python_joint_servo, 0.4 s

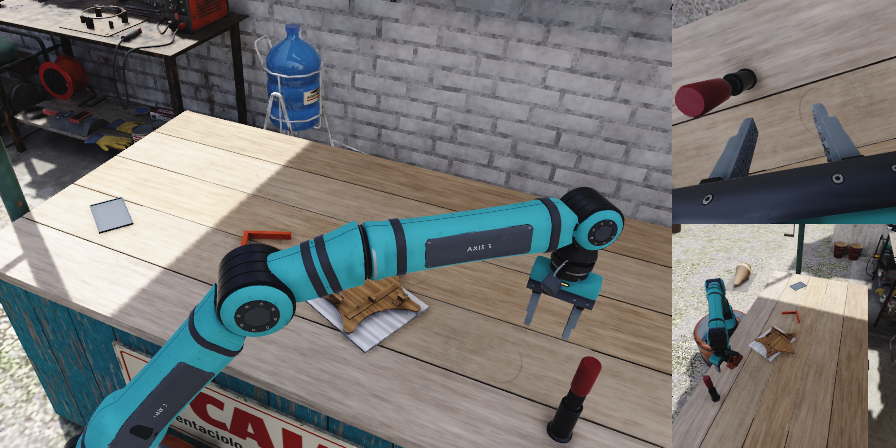R joints 57 32 53 -7 100 -53, 520 -753 986, -15 2 -99, 8 100 1, 56. Base. Camera -267 -667 1732, 73 32 -61, 41 -91 2
arm.servo_j([0.994, 0.562, 0.919, -0.120, 1.745, -0.930])
arm.gripper.move(0.056)
base.move(0.000, 0.000, 0.000)

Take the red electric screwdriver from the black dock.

arm.servo_j([1.098, 0.645, 0.752, -0.021, 1.747, -1.020])
